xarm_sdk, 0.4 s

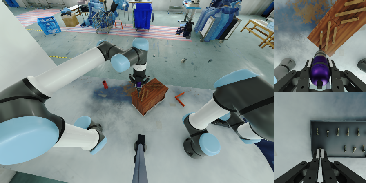R 296 -652 28, 0 1 -100, -9 -100 -1, 2. L 342 62 369, -1 1 -100, 0 -100 -1, 36. Camera -87 11 856, 60 9 -80, 15 -99 0
right.set_servo_cartesian([295.8, -652.4, 28.0, -179.7, 0.0, -5.4])
right.set_gripper_position(21)
left.set_servo_cartesian([342.3, 62.1, 368.8, -179.2, 0.6, 0.0])
left.set_gripper_position(354)

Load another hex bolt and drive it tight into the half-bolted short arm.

right.set_servo_cartesian([296.0, -652.2, 27.1, -179.7, 0.1, -5.5])
right.set_gripper_position(14)
left.set_servo_cartesian([341.3, 62.7, 367.0, -179.2, 0.6, 0.0])
left.set_gripper_position(256)
